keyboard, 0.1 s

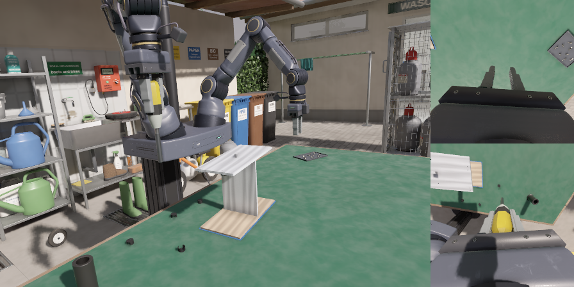R -144 51 644, 0 100 0, -37 1 -93, 33. L 332 243 1165, 0 100 0, 56 0 83, 32. Base. Camera 436, -2 23 97, 100 7 0

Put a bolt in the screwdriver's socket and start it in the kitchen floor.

R> x33 L> d13 f7 w19
